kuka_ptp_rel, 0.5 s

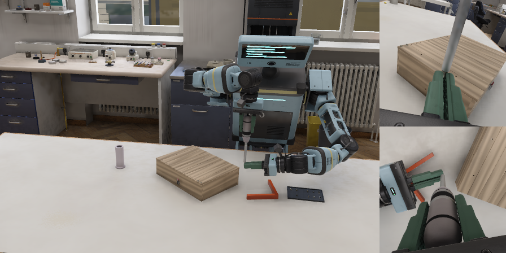R joints 142 18 -90 74 -72 101 64, 559 -85 1055, 0 0 -100, -9 -100 0, 33. L joints 88 20 -63 77 -51 48 -74, 560 -74 894, -8 -98 -16, -100 8 0, 2. Torso joints 347. Base. Camera 2054 -68 1643, -92 -15 -37, -17 99 1

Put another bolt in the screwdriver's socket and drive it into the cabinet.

R: PTP_REL {A1 -0.61, A2 0.14, A3 -0.22, A4 0.99, A5 -0.33, A6 -0.78, A7 0.66}
R: GRIP(0.0)
L: PTP_REL {A1 0.06, A2 0.03, A3 0.00, A4 0.01, A5 0.03, A6 0.02, A7 0.04}
L: GRIP(0.0)
